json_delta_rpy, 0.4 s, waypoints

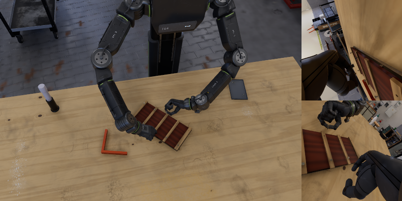R 562 -230 82, 0 1 -100, 12 99 1, 12, tips 14 22 90, 14 56 92, 5 36 62, -8 34 55, -18 33 50. L 438 -108 61, 40 -81 -42, 90 43 5, 0, tips 15 -34 90, 16 -45 92, 6 -37 59, -8 -34 53, -18 -33 47. Base. Camera 1081 -310 1200, -54 10 -84, 17 99 1

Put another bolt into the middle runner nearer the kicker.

{"right": {"position": {"x": 0.1, "y": 3.7, "z": 1.1}, "rotation": {"roll": -0.2, "pitch": 0.0, "yaw": 0.0}, "thumb": {"thumb_x": -0.1, "thumb_y": -0.3, "thumb_z": -0.2}, "index": {"index_x": 0.6, "index_y": 0.8, "index_z": -0.1}, "middle": {"middle_x": 0.0, "middle_y": 0.0, "middle_z": 0.1}, "ring": {"ring_x": 0.0, "ring_y": 0.1, "ring_z": 0.0}, "little": {"little_x": 0.1, "little_y": 0.0, "little_z": 0.0}}, "left": {"position": {"x": -0.3, "y": 3.4, "z": 0.6}, "rotation": {"roll": -0.2, "pitch": 0.0, "yaw": 0.0}, "thumb": {"thumb_x": 0.1, "thumb_y": -1.7, "thumb_z": -0.8}, "index": {"index_x": 0.0, "index_y": 0.9, "index_z": -0.4}, "middle": {"middle_x": 0.0, "middle_y": -0.1, "middle_z": 0.2}, "ring": {"ring_x": 0.0, "ring_y": 0.0, "ring_z": 0.1}, "little": {"little_x": 0.1, "little_y": 0.0, "little_z": 0.0}}, "base": {"forward": 1.0, "left": -12.3, "turn_left": 0.7}}
